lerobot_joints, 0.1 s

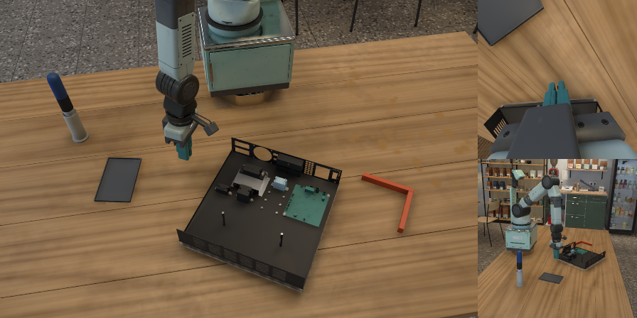R joints 24 44 -5 128 22 4 70, 325 -213 77, 3 -5 -100, -87 48 -5, 6. Camera 1050 -164 892, -64 8 -76, 15 99 -2
{"j1.pos": 24.2, "j2.pos": 44.3, "j3.pos": -4.9, "j4.pos": 128.4, "j5.pos": 21.6, "j6.pos": 4.5, "j7.pos": 69.8, "grip.pos": 6}

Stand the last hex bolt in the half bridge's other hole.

{"j1.pos": 41.2, "j2.pos": 44.6, "j3.pos": 14.4, "j4.pos": 130.0, "j5.pos": 23.0, "j6.pos": 4.3, "j7.pos": 66.3, "grip.pos": 4}
